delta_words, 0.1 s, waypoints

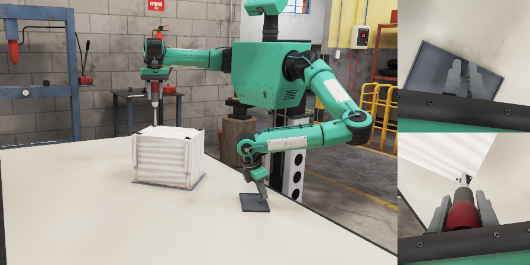R -184 225 1553, 1 100 -1, -95 1 -31, 36. L 244 526 1220, 37 93 9, 23 0 -97, 10. Base. Camera 559, 0 24 97, 100 -2 0

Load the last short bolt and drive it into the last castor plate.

R down 4 away 1 tipaway 0 close 9 L right 1 up 1 ccw 1 open 1 B500500500
